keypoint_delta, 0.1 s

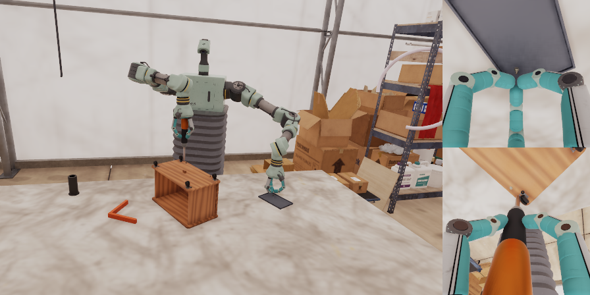R -151 401 1366, 5 100 -1, -79 5 61, 22, tips 0 -21 144, 16 8 144, -16 10 144. L 310 685 1398, 0 100 0, -77 0 -64, 5, tips 0 10 132, 9 -5 133, -9 -5 133. Base. Camera 705, 2 31 95, 100 -6 0

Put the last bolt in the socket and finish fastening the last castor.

R498494501489501509512500491t500526484i467482473m533481473 L500500499t500500500i501500499m500500500
